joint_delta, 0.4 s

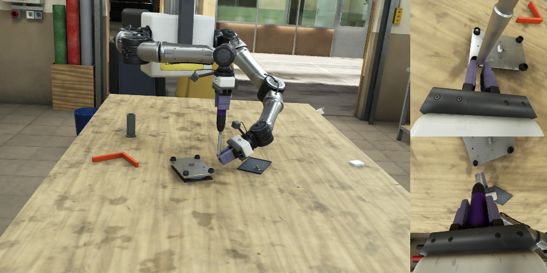R joints 91 15 -88 72 -90 92 -25, 615 -43 277, 1 1 -100, -99 15 -1, 32. L joints 63 16 -85 55 -45 48 -86, 615 -25 76, -4 -87 -49, -100 4 1, 13. Torso joints 332. Base. Camera 1943 -690 633, -87 39 -31, 39 92 6

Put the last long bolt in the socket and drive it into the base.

R502508502504502503429468 L500499500498500501499500 B500500500
